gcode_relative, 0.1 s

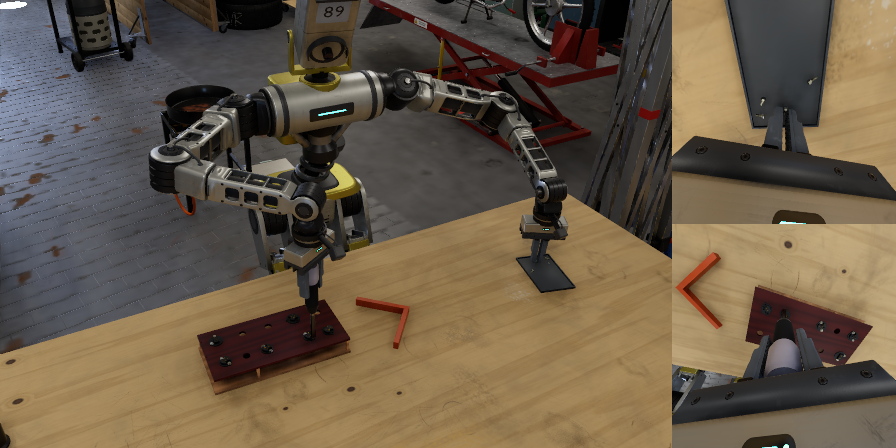R 460 -208 951, 0 1 -100, 50 -87 -1, 34. L 399 478 777, 0 0 -100, -48 -88 0, 6. Base. Camera 1428 -606 1794, -76 36 -55, 42 91 0

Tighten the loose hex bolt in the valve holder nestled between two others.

T1 G91 G1 X0.0 Y0.0 Z0.0 A0.0 B0.0 C0.0 S24.6
T2 G91 G1 X0.0 Y0.0 Z0.0 A0.0 B0.0 C0.0 S1.8
